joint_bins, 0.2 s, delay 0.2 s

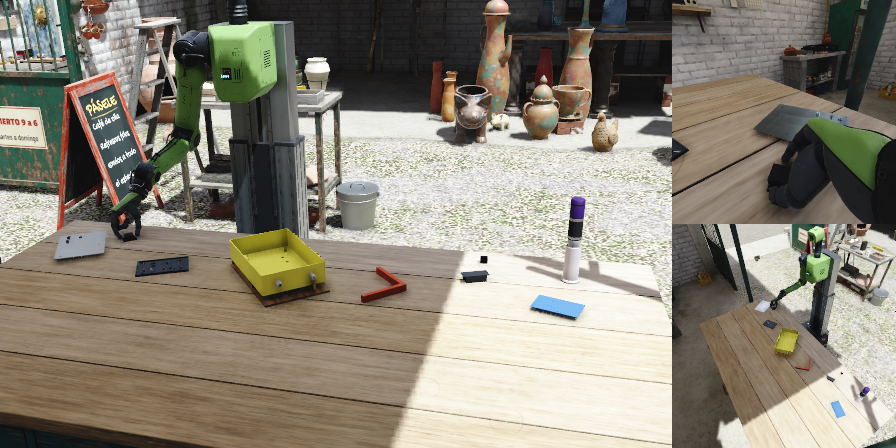R joints -15 16 100 -37 71, 456 -249 778, 43 40 -81, 67 -74 -1, 23, tips 15 20 124, 15 73 125, 6 43 74, -10 40 66. Torso joints 763. Base. Camera 2185 1025 1590, -88 -29 -37, -30 95 -3

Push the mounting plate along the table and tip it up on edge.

128 129 132 124 129 62 128 128 128 128 128 128 128 128 128 128 128 128 128 128 128 128
